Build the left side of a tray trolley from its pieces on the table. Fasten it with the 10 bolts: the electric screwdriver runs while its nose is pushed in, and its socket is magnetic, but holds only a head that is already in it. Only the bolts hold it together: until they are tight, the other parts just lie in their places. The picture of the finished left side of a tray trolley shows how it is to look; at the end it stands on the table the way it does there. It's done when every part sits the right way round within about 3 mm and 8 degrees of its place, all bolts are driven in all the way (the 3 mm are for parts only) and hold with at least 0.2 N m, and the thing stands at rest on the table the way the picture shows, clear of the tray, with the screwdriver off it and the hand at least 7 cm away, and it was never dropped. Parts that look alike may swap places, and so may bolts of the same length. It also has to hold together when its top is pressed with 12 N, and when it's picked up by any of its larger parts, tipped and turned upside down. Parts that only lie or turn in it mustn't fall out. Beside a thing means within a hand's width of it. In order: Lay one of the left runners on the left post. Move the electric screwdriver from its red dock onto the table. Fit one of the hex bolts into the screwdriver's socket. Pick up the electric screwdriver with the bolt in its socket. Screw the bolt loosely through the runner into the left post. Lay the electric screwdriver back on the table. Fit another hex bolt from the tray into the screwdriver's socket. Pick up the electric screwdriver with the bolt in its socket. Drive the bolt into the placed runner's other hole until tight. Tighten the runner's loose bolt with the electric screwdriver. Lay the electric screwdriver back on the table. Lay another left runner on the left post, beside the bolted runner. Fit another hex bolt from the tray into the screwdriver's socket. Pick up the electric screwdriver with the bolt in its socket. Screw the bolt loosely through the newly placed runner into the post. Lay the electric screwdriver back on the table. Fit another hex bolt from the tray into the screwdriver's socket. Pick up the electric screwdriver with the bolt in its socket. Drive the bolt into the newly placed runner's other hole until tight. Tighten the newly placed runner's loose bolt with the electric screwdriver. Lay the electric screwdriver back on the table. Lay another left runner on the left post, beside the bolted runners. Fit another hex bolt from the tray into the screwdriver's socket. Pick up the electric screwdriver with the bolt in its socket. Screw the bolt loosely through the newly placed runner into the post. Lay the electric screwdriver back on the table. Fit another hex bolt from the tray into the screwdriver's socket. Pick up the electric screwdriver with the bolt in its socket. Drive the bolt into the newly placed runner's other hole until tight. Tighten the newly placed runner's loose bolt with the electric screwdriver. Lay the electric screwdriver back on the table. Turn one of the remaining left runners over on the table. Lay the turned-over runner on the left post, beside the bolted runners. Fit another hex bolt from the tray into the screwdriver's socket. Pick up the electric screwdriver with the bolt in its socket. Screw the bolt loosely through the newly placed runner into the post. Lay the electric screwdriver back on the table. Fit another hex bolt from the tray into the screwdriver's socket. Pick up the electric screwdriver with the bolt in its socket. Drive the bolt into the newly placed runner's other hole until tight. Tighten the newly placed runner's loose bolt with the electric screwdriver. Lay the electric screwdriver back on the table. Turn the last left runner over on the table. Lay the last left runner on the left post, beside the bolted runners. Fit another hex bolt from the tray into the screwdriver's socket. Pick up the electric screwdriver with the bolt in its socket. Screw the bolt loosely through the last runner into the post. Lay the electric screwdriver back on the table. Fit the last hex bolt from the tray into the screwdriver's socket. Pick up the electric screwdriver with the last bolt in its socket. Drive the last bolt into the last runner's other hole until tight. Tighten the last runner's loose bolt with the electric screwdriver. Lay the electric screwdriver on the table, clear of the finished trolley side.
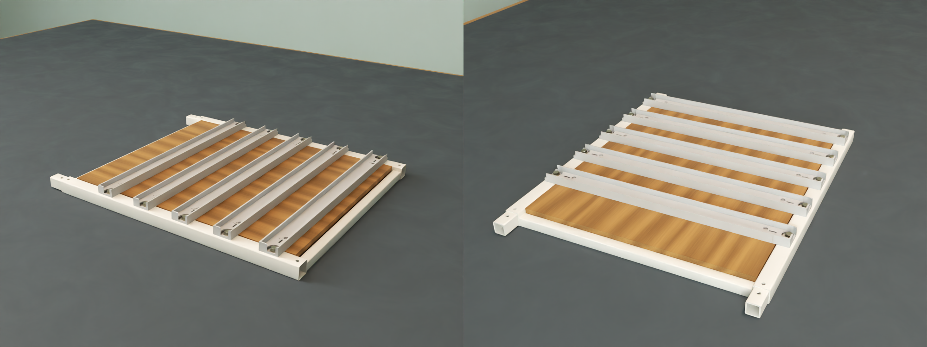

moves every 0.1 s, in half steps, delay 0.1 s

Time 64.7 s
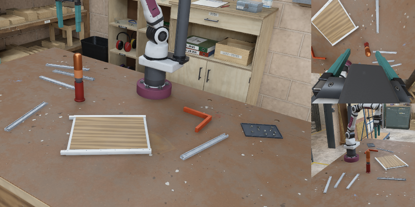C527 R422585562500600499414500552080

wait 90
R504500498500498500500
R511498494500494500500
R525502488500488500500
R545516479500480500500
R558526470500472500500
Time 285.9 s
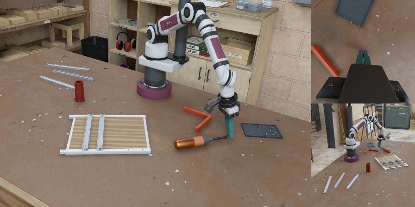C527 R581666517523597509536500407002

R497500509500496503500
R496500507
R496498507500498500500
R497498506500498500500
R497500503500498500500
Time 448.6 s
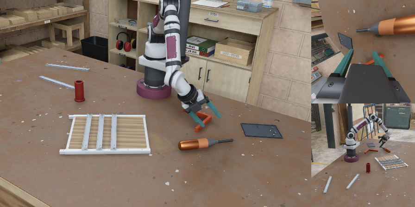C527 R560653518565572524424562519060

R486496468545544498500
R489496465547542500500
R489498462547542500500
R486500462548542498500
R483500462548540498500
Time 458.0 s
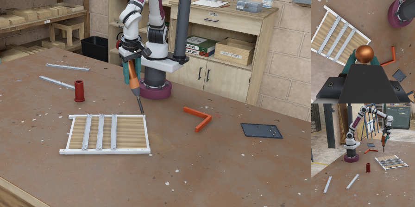C527 R481621534498595530584486553037

R429504565520530532500
R437514559518526528500
R453524544515518522500
R474530525509510514500
R489528509504506507500
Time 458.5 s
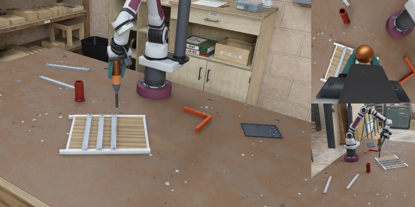C527 R467626547485588544594500534037

R496520502
R499508499
R500500500
hold
hold
hold
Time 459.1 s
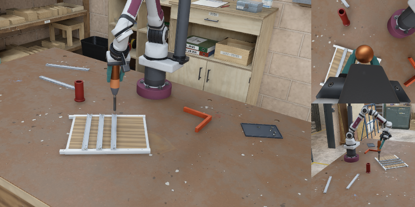C527 R466629547484588545595500532037

hold
hold
hold
hold
hold
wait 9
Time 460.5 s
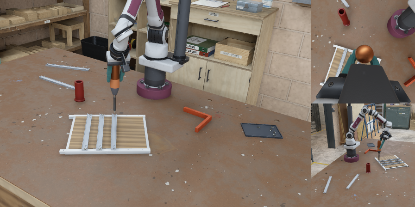C527 R466629547484588545595500532037

hold
R500502500
R501506499
R501508499
R501508499
R500506500
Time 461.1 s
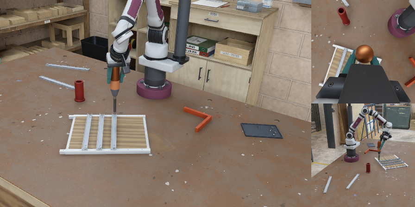C527 R466631547484588545595500532037

R500504500
R500502500
hold
R500500500
R500502500
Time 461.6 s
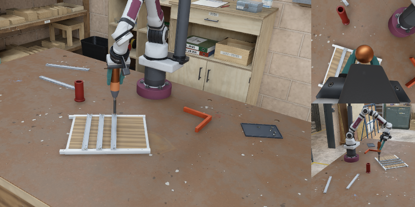C527 R466632547484588545595500532037

hold
R500500500
R501500499
hold
R500500500
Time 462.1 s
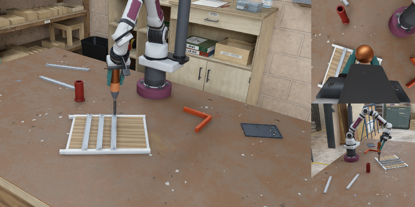C527 R466633547484588545595500532037

hold
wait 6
R500500500
R499502501
hold
R497500500
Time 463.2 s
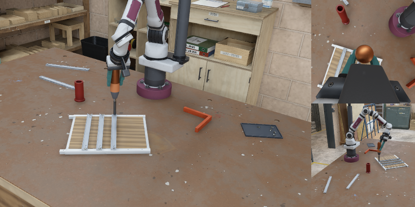C527 R466633547484588545595500532037

hold
R499502499
R500502497
hold
R501500499
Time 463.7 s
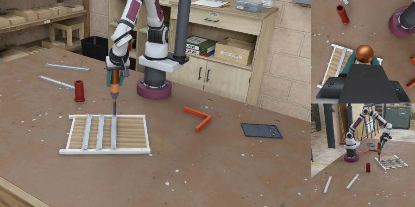C527 R466633547485588545595500532037

R503500500
R504502501
hold
R502500504
hold
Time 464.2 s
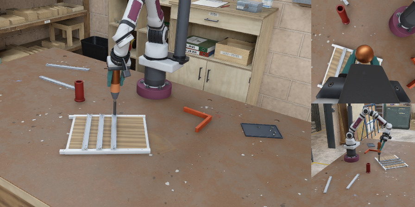C527 R467633547484588545595501533037

R497502503
hold
R496502502
R497500500
R496500499
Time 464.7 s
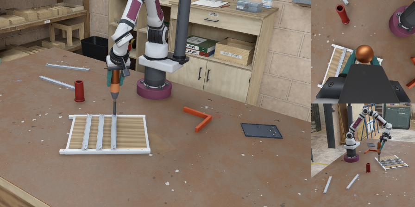C527 R466633547485588544595500532037

hold
R497502500
hold
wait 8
R500504500
R503508500
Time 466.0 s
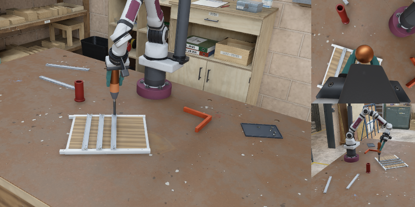C527 R466633547485588545595499532037

R503510500
hold
hold
hold
hold
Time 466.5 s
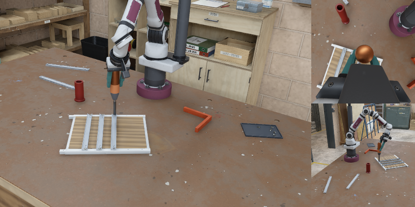C527 R466634547484588545595500532037

hold
hold
hold
hold
hold
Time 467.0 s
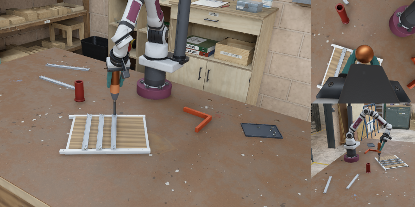C527 R466634547484588545595500532037

hold
hold
hold
hold
R500500500
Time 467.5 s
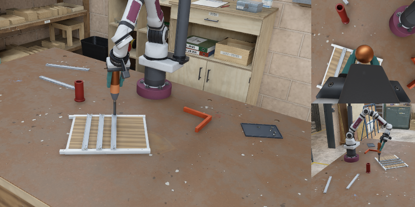C527 R466634547484588545595500532037

R500496500
R500496500
hold
hold
hold
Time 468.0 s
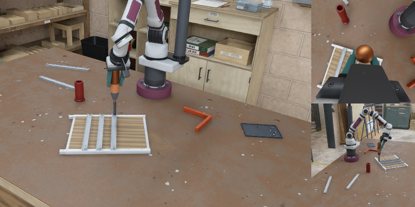C527 R466634547484588545595500532037

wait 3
R499500499501500499500
R485498489508500488500
R469498477516500477500
R462500473522500474500
R464504472522500474500
R464508474520498472500
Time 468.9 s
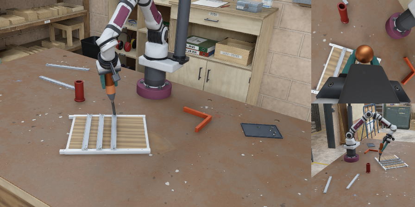C527 R460634543499582557593480531037

R467510477520498472500
R481504485514500483500
R494494495
hold
hold
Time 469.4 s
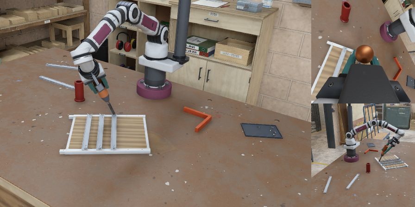C527 R455634539512574566588462527037

R500498500
hold
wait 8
R501492499
R504482498500498497500
R524486492497494489500
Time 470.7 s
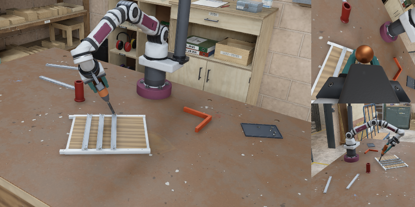C527 R455633539512574566588461528037

R552500483494488478500
R573514475490480466500
R584522472486476459500
R589524468483476457500
R589522468481474453500
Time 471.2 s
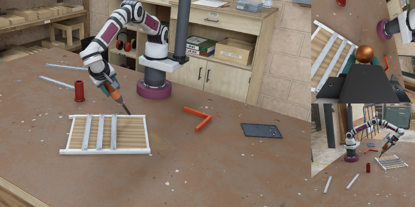C527 R472636533522576562569443545037

R588520467480474451500
R588518467478476453500
R587516469477476454500
R588514470476476453500
R587510471473478453500
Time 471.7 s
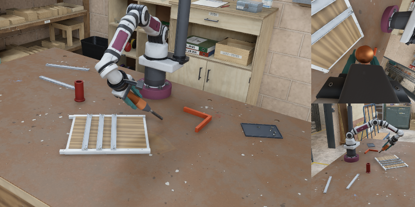C527 R495642524540574555528433569037

R587510471473480453500
R588508470471480454500
R589506468471480454500
R591506467470482456500
R592506466467486456500
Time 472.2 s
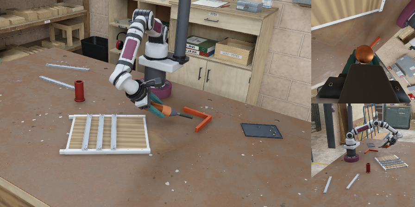C527 R519644516559565547487450586037

R595506465467488459500
R595510465467490459500
R587528469469492463500
R574548470472494468500
R554562480476496475500
